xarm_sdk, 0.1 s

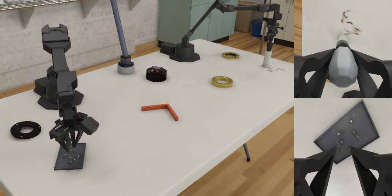R 494 -685 51, -2 1 -100, -29 96 2, 30. L 521 718 163, 2 0 -100, 25 -97 0, 33. Camera 1310 -1138 703, -63 63 -45, 70 71 2
right.set_servo_cartesian([494.0, -685.2, 51.4, 179.1, -1.1, -163.1])
right.set_gripper_position(392)
left.set_servo_cartesian([521.1, 718.1, 163.0, 180.0, -0.9, 14.2])
left.set_gripper_position(426)

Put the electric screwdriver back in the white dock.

right.set_servo_cartesian([494.0, -685.2, 51.4, 179.2, -1.1, -163.0])
right.set_gripper_position(398)
left.set_servo_cartesian([521.1, 718.3, 162.2, 180.0, -1.0, 14.2])
left.set_gripper_position(370)
